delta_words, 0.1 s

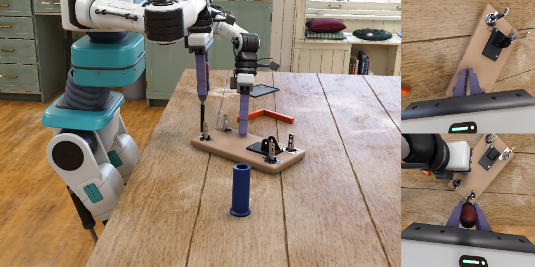R 13 449 1500, 6 100 -2, -19 0 -98, 33. L 133 580 1510, -3 95 -31, -10 -31 -95, 9. Base. Camera 619, 0 36 93, 100 -1 0

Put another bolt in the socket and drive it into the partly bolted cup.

R left 2 tipaway 0 close 33 L left 1 down 3 tipaway 0 open 1 B500500500
